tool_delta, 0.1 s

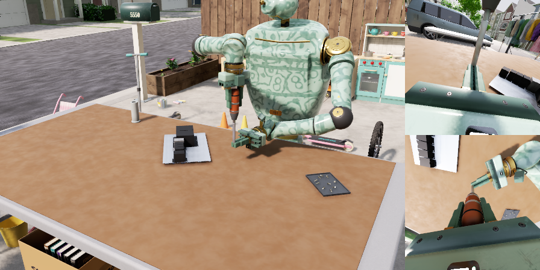R 107 412 1335, 0 100 0, 88 1 47, 35. L 113 577 1340, -74 0 -67, -67 0 74, 2. Base. Camera 662, -1 37 93, 100 3 0

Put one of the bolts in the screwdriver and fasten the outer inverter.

R500500499500500500465 L500500501500500500514
